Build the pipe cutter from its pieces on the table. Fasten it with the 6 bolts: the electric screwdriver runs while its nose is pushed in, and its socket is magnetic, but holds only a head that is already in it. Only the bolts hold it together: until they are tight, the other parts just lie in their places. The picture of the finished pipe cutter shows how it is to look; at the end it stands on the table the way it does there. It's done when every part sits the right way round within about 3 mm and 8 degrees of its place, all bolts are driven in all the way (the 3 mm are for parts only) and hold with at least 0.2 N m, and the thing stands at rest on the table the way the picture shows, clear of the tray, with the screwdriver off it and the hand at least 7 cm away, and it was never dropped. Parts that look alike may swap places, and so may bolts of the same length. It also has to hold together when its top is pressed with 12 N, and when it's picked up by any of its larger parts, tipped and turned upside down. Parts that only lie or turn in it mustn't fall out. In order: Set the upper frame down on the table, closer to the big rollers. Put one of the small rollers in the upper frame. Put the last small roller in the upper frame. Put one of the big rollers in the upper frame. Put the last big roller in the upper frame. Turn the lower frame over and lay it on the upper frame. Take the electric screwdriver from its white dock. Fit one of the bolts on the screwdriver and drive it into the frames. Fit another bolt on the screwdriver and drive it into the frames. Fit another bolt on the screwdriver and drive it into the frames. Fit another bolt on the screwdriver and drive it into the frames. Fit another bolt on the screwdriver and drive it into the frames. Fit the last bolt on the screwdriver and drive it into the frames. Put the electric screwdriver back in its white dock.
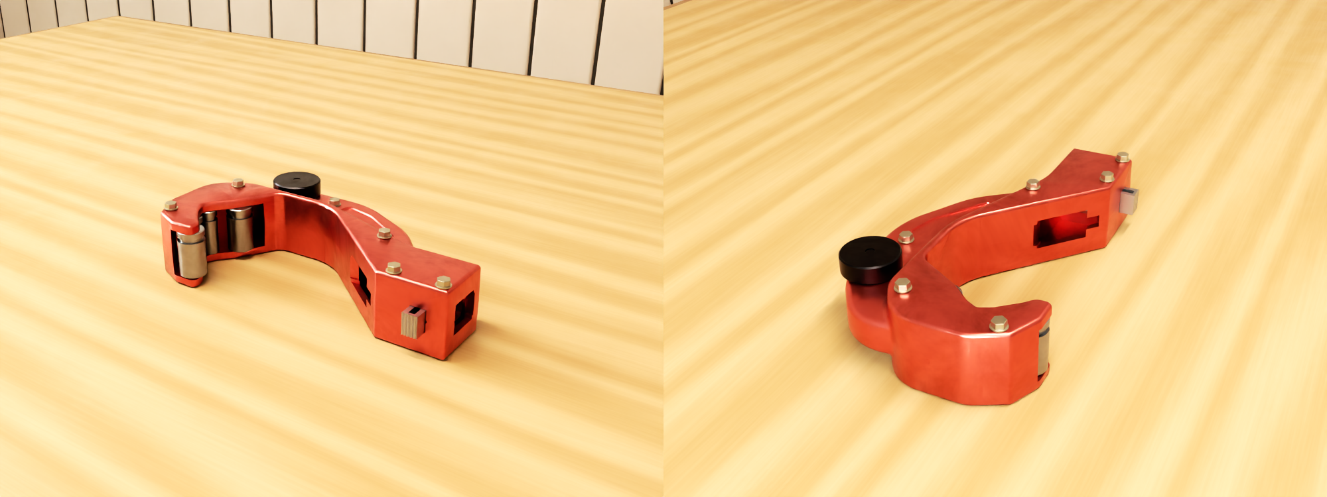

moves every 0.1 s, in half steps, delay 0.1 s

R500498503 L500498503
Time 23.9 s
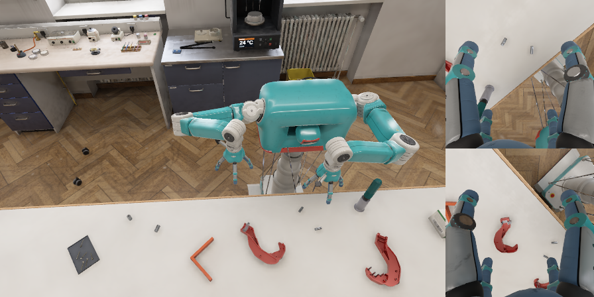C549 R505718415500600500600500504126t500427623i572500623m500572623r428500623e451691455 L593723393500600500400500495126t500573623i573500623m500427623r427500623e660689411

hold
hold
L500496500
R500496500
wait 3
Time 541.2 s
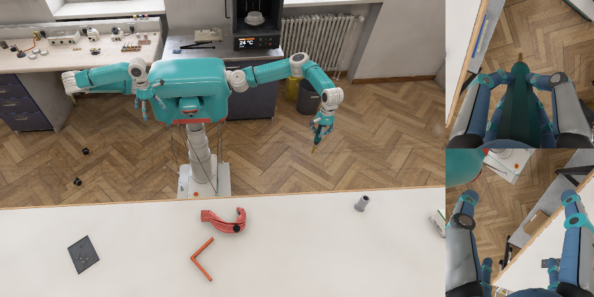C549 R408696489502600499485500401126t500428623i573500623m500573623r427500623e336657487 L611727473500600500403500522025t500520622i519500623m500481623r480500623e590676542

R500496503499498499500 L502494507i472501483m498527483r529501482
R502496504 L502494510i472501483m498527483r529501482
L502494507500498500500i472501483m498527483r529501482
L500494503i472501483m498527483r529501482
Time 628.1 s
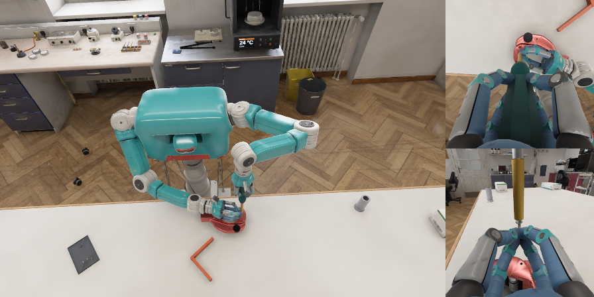C549 R510768388597500477484571431000t500494622i506500622m500506622r494500622e394766434 L513722388501600497438498422025t500520622i519500623m500481623r480500623e574682426

Li471496482m502528482r527496483
Li472496482m502528482r527496483
Li472496482m502528482r527496483
Li472496482m502528482r527496483
Li471496482m502528482r527496483
Li471496482m502528482r527496483
Li472496482m502528482r527496483
Li472496482m502528482r527496483
Li472496482m502528482r527496483
Li471496482m502528482r527496483
Li471496482m502528482r527496483
Li472496482m502528482r527496483
Li472496482m502528482r527496483
Li472496482m502528482r527496483
Li471496482m502528482r527496483
L499496504i471496482m502528482r527496483
L499500504500506500500i472496482m502528482r527496483
L500498503500534500500i472496482m502528482r527496483
L500494503500562500500i472496482m502528482r527496483e501500501
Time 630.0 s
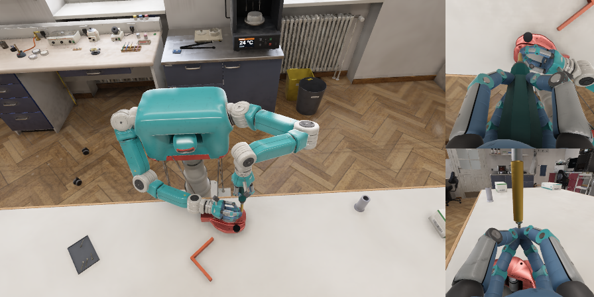C549 R510768388597500477483571431000t500494622i506500622m500506622r494500622e394766434 L513723389500600497434498425025t500520622i519500623m500481623r480500623e574682426

L500494503500572500500i472496482m502528482r527496483
L500494503500574500500i472496482m502528482r527496483
L499494501499574499500i472496482m502528482r527496483
L499494501499574499500i472496483m502528482r527496483
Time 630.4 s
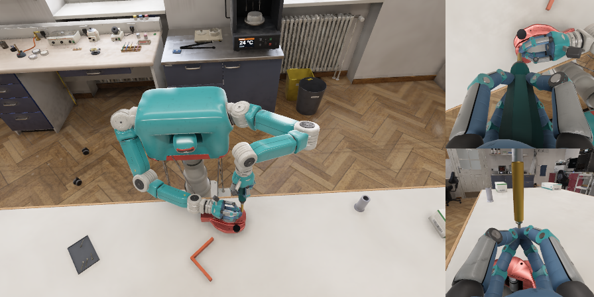C549 R510768388597500477484571431000t500494622i506500622m500506622r494500622e394766434 L513723389499600497405498470025t500520622i519500623m500481623r480500623e574683426

L497494503501574499500i472496482m502528482r527496483
L499496501501574499500i472496482m502528482r527496483
L499496501500574500500i472496482m502528482r527496483
L500496503500574500500i472496483m502528482r527496483
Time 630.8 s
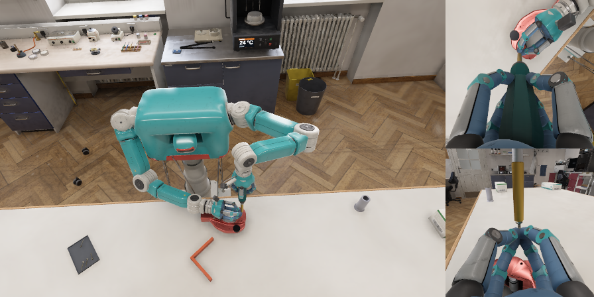C549 R510768388597500477484571431000t500494622i506500622m500506622r494500622e394766434 L513723389499600498403499524025t500520622i519500623m500481623r480500623e574685425

L500494503500574500500i472496482m502528482r527496483e500502500
L499494501500568500500i472496482m502528482r527496483
L499494501499540499500i472496482m502528482r527496483
L500496503500514500500i472496482m502528482r527496483
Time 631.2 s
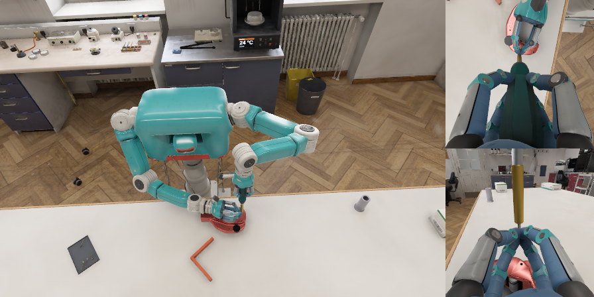C549 R510767388597500477484571431000t500494622i506500622m500506622r494500623e394766434 L513723389498600498427500569025t500520622i519500623m500481623r480500623e574687425

L500494503500502500500i472496482m502528482r527496483
Li472496482m502528482r527496483
L499494501i472496482m502528482r527496483
Li472496482m502528482r527496483
Li472496482m502528482r527496483
Li472496482m502528482r527496483
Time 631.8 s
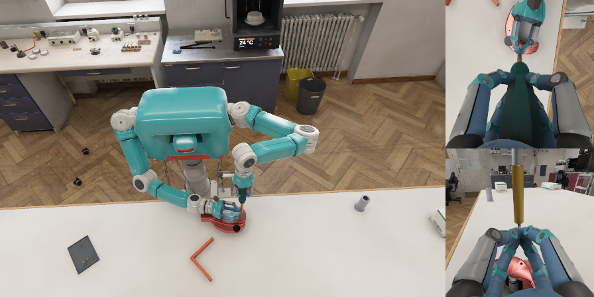C549 R510768388597500477484571431000t500494622i506500622m500506622r494500623e394766434 L513723389498600498429500570025t500520622i519500623m500481623r480500623e574687424

Li472496482m502528482r527496483
Li472496482m502528482r527496483
Li472496482m502528482r527496483
Li472496482m502528482r527496483
Li472496482m502528482r527496483
Li472496482m502528482r527496483
Li472496482m502528482r527496483
Li472496482m502528482r527496483
Li472496482m502528482r527496483
Li472496482m502528482r527496483
Li472496482m502528482r527496483
Li472496482m502528482r527496483
Li472496482m502528482r527496483
Li472496482m502528482r527496483
Li472496482m502528482r527496483
Li472496482m502528482r527496483
Li472496482m502528482r527496483
Li472496482m502528482r527496483
Li472496482m502528482r527496483
Li472496482m502528482r527496483
Li472496482m502528482r527496483
Li472496482m502528482r527496483
Li472496482m502528482r527496483
Li472496482m502528482r527496483
Li472496482m502528482r527496483
Li472496482m502528482r527496483
Li472496482m502528482r527496483
Li472496482m502528482r527496483
Li472496482m502528482r527496483
Li472496483m502528482r527496483
Li472496483m502528482r527496483
Li472496482m502528482r527496483
Li472496482m502528482r527496483
Li472496482m502528482r527496483
Li472496483m502528482r527496483
Li472496483m502528482r527496483
Li472496482m502528482r527496483
Li472496482m502528482r527496483
Li472496482m502528482r527496483
Li472496483m502528482r527496483
Li472496483m502528482r527496483
Li472496482m502528482r527496483
Rt500511492i482500487m500482487r519500487 Li472496482m502528482r527496483
Rt500504496i491500493m500491493r510500493 Li472496482m502528482r527496483
Rt500495500i504500499m500504499r496500499 Li472496483m502528482r527496483
Rt500490501i510500501m500510501r490500501 Li472496483m502528482r527496483
Li472496482m502528482r527496483
Rt500494501 Li472496482m502528482r527496483
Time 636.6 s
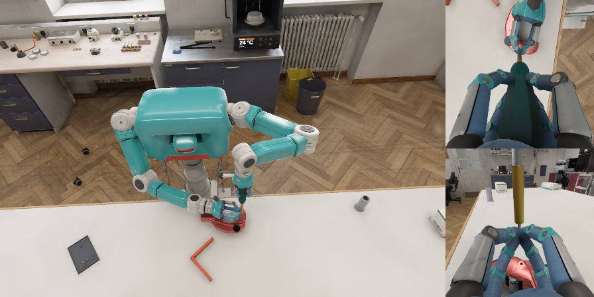C549 R510768388597500477484571431006t500490622i509500622m500509622r491500622e394766434 L513723389498600498429500570025t500520622i519500623m500481623r480500623e574687424

Li472496482m502528482r527496483
Ri502500500 Li472496483m502528482r527496483
R496496502t500499500m500501500r499500500 Li472496483m502528482r527496483
R486496504r499500500 Li472496482m502528482r527496483
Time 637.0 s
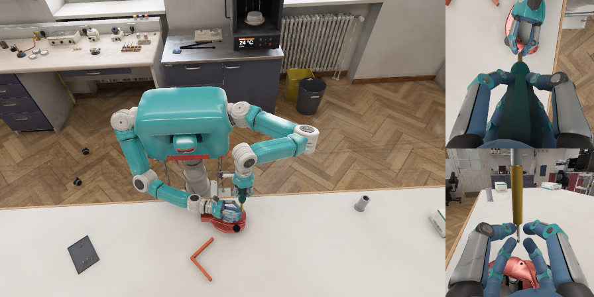C549 R510768388597500477484571431019t500484623i516500623m500516623r484500623e394766434 L513723389498600498429500570025t500520622i519500623m500481623r480500623e574687424

R473498506 Li472496482m502528482r527496483
R461498508502500504500e459510501 Li472496482m502528482r527496483
R458498511502500510500t500501500m500499500e462516515 Li472496483m502528482r527496483
R465500506504500520500r501500500 Li472496483m502528482r527496483
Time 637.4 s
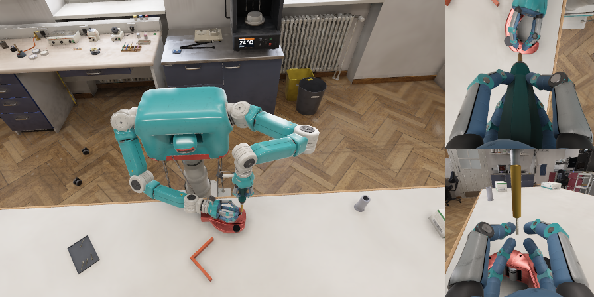C549 R505768389597501477483571432020t500483623i516500623m500516623r484500623e388767434 L513723389498600498429500570025t500520622i519500623m500481623r480500623e574687424

R473504500506500529500 Li472496482m502528482r527496483
R477506495507500534500t500501500i499500500 Li472496482m502528482r527496483
R473508494509500541500t500503499i496500498m500495498r505500498 L500502500i472496482m502528482r527496483
R467512494512500549500t500506497i490500495m500490495r511500495 L500512500i472496483m502528482r527496483
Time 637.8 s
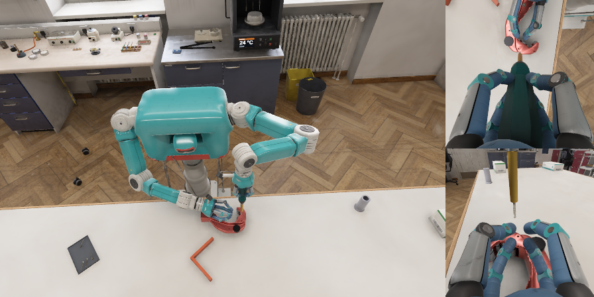C549 R498770389595521477469569434018t500484623i516500623m500516623r484500623e387770438 L513723389498600498429500570025t500520622i519500623m500481623r480500623e574687424

R467516492512502549500t500510495i485500492m500485492r516500491 L500520500i472496483m502528482r527496483
R473518491509502541500t500509495i486500493m500486492r514500492 L501524499i472496482m502528482r527496483
R483520495506500527500t500495503i506500504m500507504r493500504 L501524499i472497482m502528482r527496483
R494522500e504500501 L501520501i472497482m502528482r527496483
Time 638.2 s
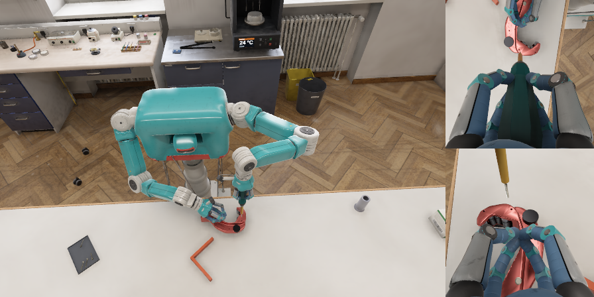C549 R491775387582553479447560440002t500492619i507500618m500507619r494500619e388767433 L513728388498600498429500570025t500520622i519500623m500481623r480500623e575689424

R497520503r492500504 L501512501i472496483m502528482r527496483
R499514504t500498501 Li472496483m502528482r527496483
R499508501 L499494501i472497482m502528482r527496483
Li472497482m502528482r527496483
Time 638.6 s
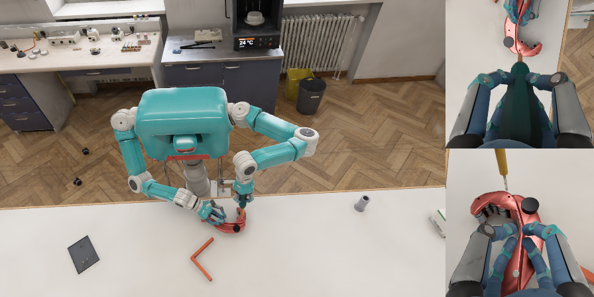C549 R490779387580557480444558441016t500485623i514500623m500514623r486500623e388767434 L513732388498600498429500570025t500520622i519500623m500481623r480500623e575691425

Li472497482m502528482r527496483
Li472497483m502528482r527496483
Li472497483m502528482r527496483
Li472497482m502528482r527496483
Li472497482m502528482r527496483
Li472497482m502528482r527496483
Li472497483m502528482r527496483
Li472497483m502528482r527496483
Li472497482m502528482r527496483
Li472497482m502528482r527496483
Li472497482m502528482r527497483
Rr499500499 Li472497483m502528482r527497483
Li472497483m502528482r527497483
Li472497482m502528482r527497483
Rr499500500 Li472497482m502528482r527497483
Rr499500501 Li472497482m502528482r527497483
Li472497483m502528482r527497483
Li472497483m502528482r527497483
Li472497482m502528482r527497483
Li472497482m502528482r527497483
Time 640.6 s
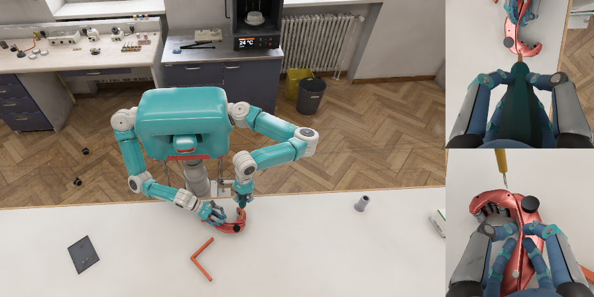C549 R490780387580557480444558441016t500485623i514500623m500515623r484500623e388767434 L513732388498600498429500570025t500520622i519500623m500481623r480500623e575691425

Rr501500500 Li472497482m502528482r527497483
L499496501i472497483m502528482r527497483
L500502500i472497483m502528482r527497483
L500506500i472497482m502528482r527497483
L500506500i472497482m502528482r527497483
L500506500i472497482m502528482r527497483
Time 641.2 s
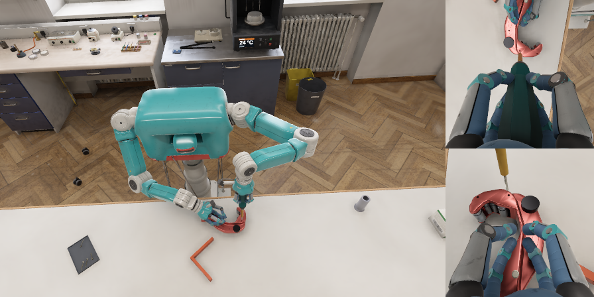C549 R490780387580557480444558441016t500485623i514500623m500515623r485500623e388767434 L513734387498600498429500570025t500520622i519500623m500481623r480500623e575692425

L499504501i472497483m502528482r527497483
L499500501i472497483m502528482r527497483
Rr501500500 Li472497482m502528482r527497483
Li472497482m502528482r527497483
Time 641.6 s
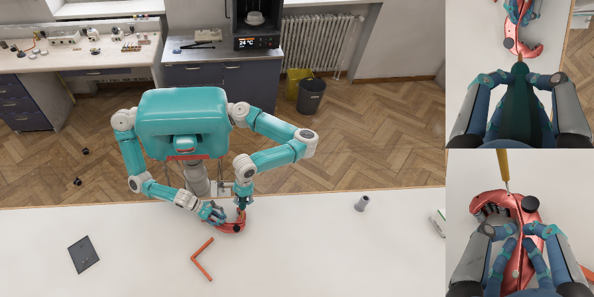C549 R490780387580557480444558441016t500485623i514500623m500515623r485500623e388767434 L513736387498600498429500570025t500520622i519500623m500481623r480500623e575693424

L500494503i472497483m502528482r527497483
Li472497483m502528482r527497483
Li472497483m502528482r527497483
Li472497482m503528482r527497483
Li472497482m503528482r527497483
Li472497483m503528482r527497484
Li472497483m503528482r527497483
Li472497482m503528482r527497483
Li472497482m503528482r527497483
Li472497483m503528482r527497484
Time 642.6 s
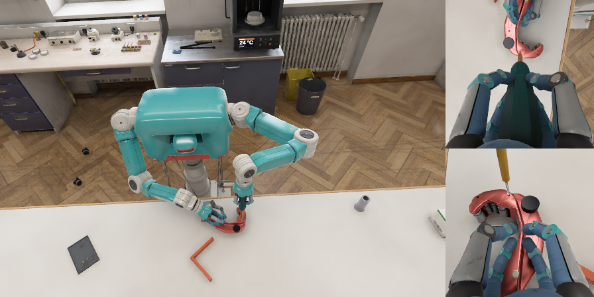C549 R490780387580557480444558441016t500485623i514500623m500515623r486500623e388767434 L513736387498600498429500570025t500520622i519500623m500481623r480500623e575693425

Li472497483m503528482r527497483
Li472497483m503528482r527497483
Li472497482m503528482r527497483
Li472497482m503528482r527497483
L499496501i472497483m503528482r527497484
Rr499500500 L499500501i472497483m503528482r527497483
L500502503i472497483m503528482r527497484
L500504503i472497482m503528482r527497483
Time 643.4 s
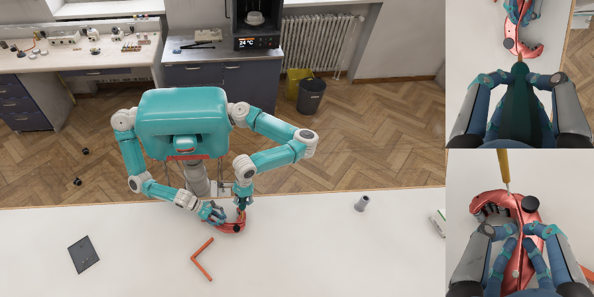C549 R490780387580557480444558441016t500485623i514500623m500515623r485500623e388767434 L513737387498600498429500570025t500520622i519500623m500481623r480500623e575693424

L500504500i472497482m503528482r527497483
L500504500i472497483m503528482r527497483
L501504501i472497483m503528482r527497483
L500502503i472497483m503528482r527497484
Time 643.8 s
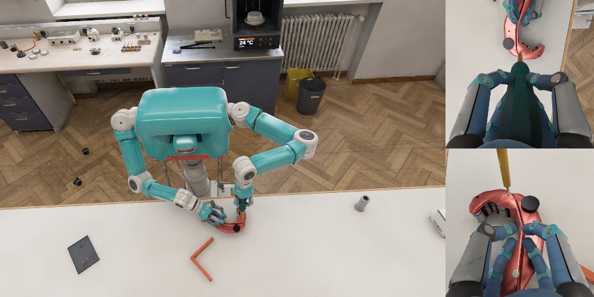C549 R490780387580557480444558441016t500485623i514500623m500515623r485500623e388767434 L513739387498600498429500570025t500520622i519500623m500481623r480500623e575694425

Rr501500500 L500502503i472497483m503528482r527497484
L499502501i472497483m503528482r527497484
L499504501i472497482m503528482r527497483
L499504501i472497482m503528482r527497483
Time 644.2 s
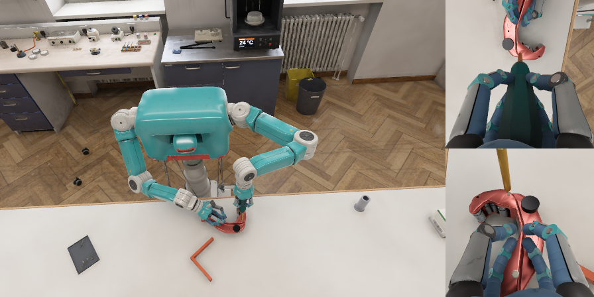C549 R490780387580557480444558441016t500485623i514500623m500515623r485500623e388767434 L513741387498600498429500570025t500520622i519500623m500481623r480500623e575695425

L500502503i472497483m503528482r527497484
L500502503i472497483m503528482r527497483
L500502503i472497483m503528482r527497484
Rr500500499 Li472497483m503528482r527497483
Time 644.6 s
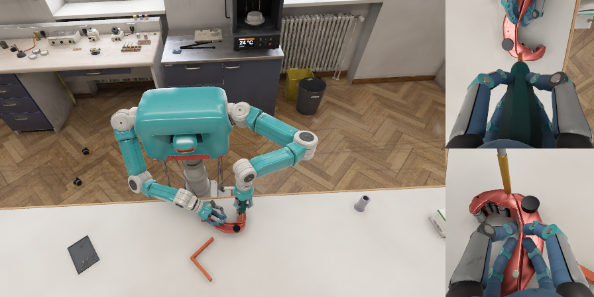C549 R490780387580557480444558441016t500485623i514500623m500515623r486500623e388767434 L513743387498600498429500570025t500520622i519500623m500481623r480500623e576696425

L500494503i472497483m503528482r527497483
Rr499500500 Li472497483m503528482r527497483
Li472497483m503528482r527497483
Li472497483m503528482r527497483
Li472497483m503528482r527497483
L500496500i472497483m503528482r527497483
Li472497483m503528482r527497483
Rr500500501 Li472497483m503528482r527497483
R499500501 L499498501i472497483m503528482r527497483
R499504501 L499504501i472497483m503528482r527497483
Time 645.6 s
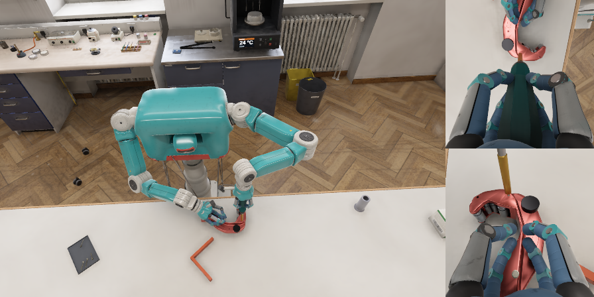C549 R490780387580557480444558441016t500485623i514500623m500515623r485500623e388767434 L513743387498600498429500570025t500520622i519500623m500481623r480500623e576696425

R499508501 L500506503i472497483m503528482r527497483
R500512500 L500506503i472497483m503527483r527497484
R500512500r499500500 L501506501i472497483m503527483r527497484
R499510499 Li472497483m503527483r527497484
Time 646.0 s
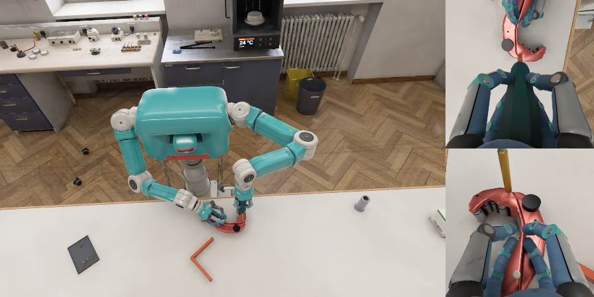C549 R490781388580556480444558441017t500485623i514500623m500515623r486500623e388767434 L513743387498600498429500570025t500520622i519500623m500481623r481500623e576697425

Rr498500500 Li472497483m503527483r527497484
Li472497483m503527483r527497484
R499510499m500498499r497500501 Li472497483m503527483r527497484
Rr496500501 Li472497483m503527483r527497484
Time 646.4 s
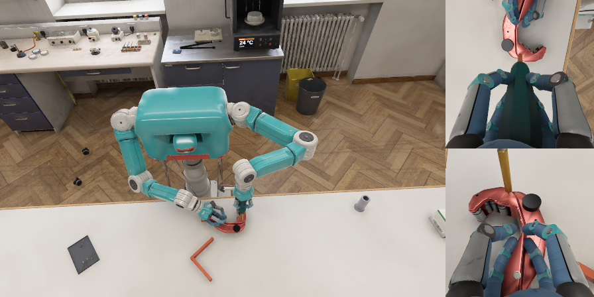C549 R491782388580557480444558441018t500485623i514500623m500516624r487500623e388767434 L513744387498600498429500570025t500520622i519500623m500481623r481500623e576697425

L500504500i472497483m503527483r527497484
Rm500497499 Li472497483m503527483r527497484
Li472496483m503527483r527497484
L501504501i472496483m503527483r527496484
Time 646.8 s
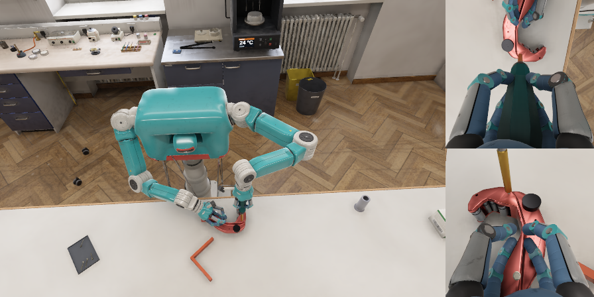C549 R491782387580557480444558441017t500485623i514500623m500516623r486500623e388767434 L513744387498600498429500570025t500520622i519500623m500481623r481500623e576697425

R496510499m500497499 Li472496483m503527483r527496484
Rr497500501 Li472496483m503527483r527496484
Li472496483m503527483r527496484
Rm500496499 L500504500i472496483m503527483r527496484
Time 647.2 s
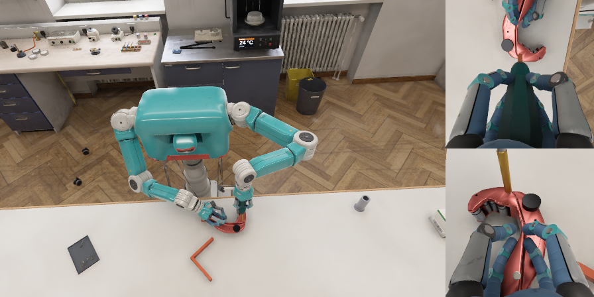C549 R491782387580557480444558441017t500485623i514500623m500516623r485500623e388767434 L513744387498600498429500570025t500520622i519500623m500481623r481500623e576697425

Li472496483m503527483r527496484
L501504501i472496483m503527483r527496484
Rr498500500 L501504501i472496483m503527483r527496484
Li472496483m503527483r527496484
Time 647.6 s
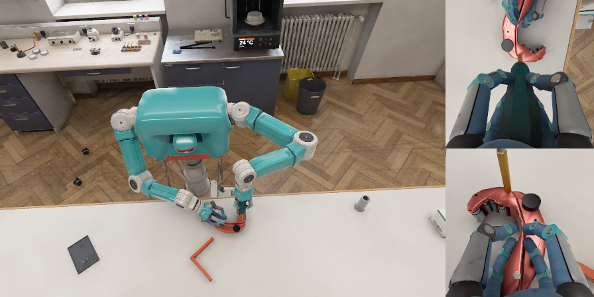C549 R491782387580557480444558441017t500485623i514500623m500515623r485500624e388767434 L513744387498600498429500570025t500520622i519500623m500481623r481500623e576697425

R497512500 L500506500i472496483m503527483r527496484
Li472496483m503527483r527496484
R497510500m500496498 L501504501i472496483m503527483r527496484
Li472496483m503527483r527496484
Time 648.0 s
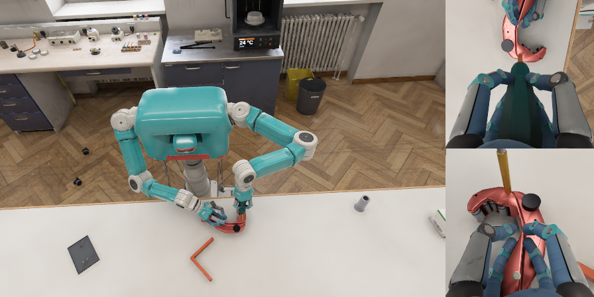C549 R491782387580557480444558441017t500485623i514500623m500515623r485500623e388767434 L513744387498600498429500570025t500520622i519500623m500481623r481500623e576697425

Li472496483m503527483r527496484
Rm500495498 Li472496483m503527483r527496484
L501506501i472496483m503527483r527496484
Li472496483m503527483r527496484
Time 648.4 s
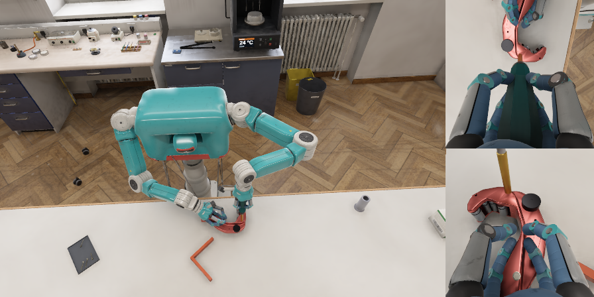C549 R491782387580557480444558441017t500485623i514500623m500515623r485500623e388767434 L513744387498600498429500570025t500520622i519500623m500481623r481500623e576697425

Li472496483m503527483r527496484
Li472496483m503527483r527496484
Rr499500500 Li472496483m503527483r527496484
Li472496483m503527483r527496484
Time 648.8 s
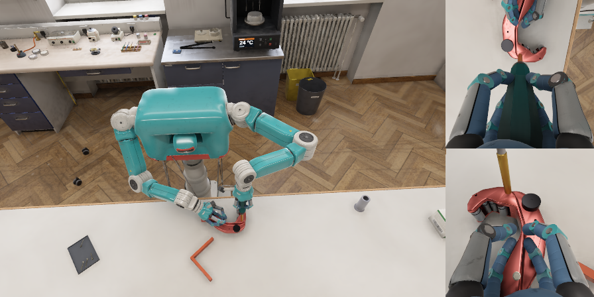C549 R491782387580557480444558441017t500485623i514500623m500515623r485500623e388767434 L513745387498600498429500570025t500520622i519500623m500481623r481500623e576697425

Li472496483m503527483r527496484
R497512500 L500504500i472496483m503527483r527496484
Rm500494498 L500506500i472496483m503527483r527496484
Li472496483m503527483r527496484
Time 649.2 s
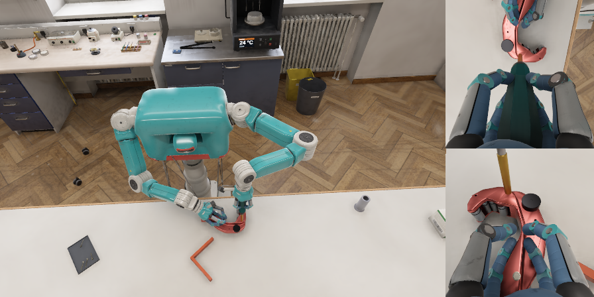C549 R491782387580557480444558441017t500485623i514500623m500515623r485500623e388767434 L513745387498600498429500570025t500520622i519500623m500481622r481500623e576698425

R497510500 Li472496483m503527483r527496484
L501504501i472496483m503527483r527496484
Li472496483m503527483r527496484
L501504501i472496483m503527483r527496484
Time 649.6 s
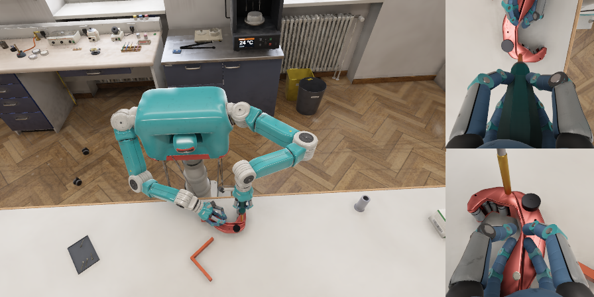C549 R491782387580557480443558441017t500485623i514500623m500515623r485500623e388767434 L513745387498600498429500570025t500520622i519500623m500481623r481500623e576698425

Li472496483m503527483r527496484
Li472496483m503527483r527496484
L501504501i472496483m503527483r527496484
Rm500494498 Li472496483m503527483r526496484
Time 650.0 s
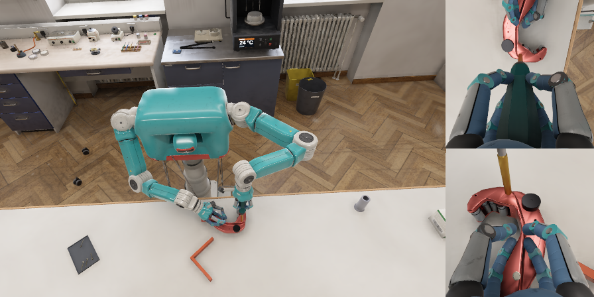C549 R491782387580557480443558441017t500485623i514500623m500515623r485500623e388767434 L513745387498600498428500570025t500520622i519500623m500481623r481500623e576698425

Rr499500501 Li472496483m503527483r527496484
Re434432397 Li472496483m503527483r527496484e497554497
L501506501i472496483m503527483r527496484
Rm500493497 Li472496483m503527483r527496484
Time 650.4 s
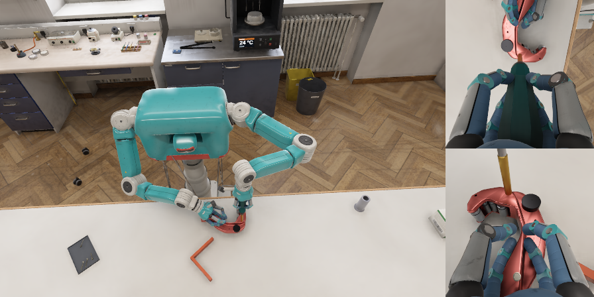C549 R491782387580557479444557441017t500485623i514500623m500515624r484500624e383763426 L513745387498600498429500570025t500520622i519500623m500481622r480500623e575702424

Rr501500499 Li472496483m503527483r526496484
Li472496483m503527483r526496484
Li472496483m503527483r526496484
R496510502r502500499 Li472496483m503527483r526496484
